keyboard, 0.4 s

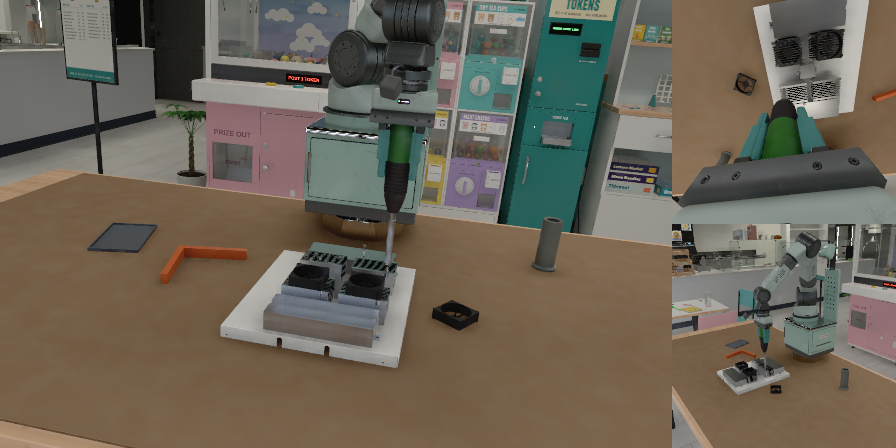R 109 194 828, 0 100 0, -98 0 18, 37. Camera 428, 2 33 94, 100 -7 0

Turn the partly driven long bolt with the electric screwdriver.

> q18 x37
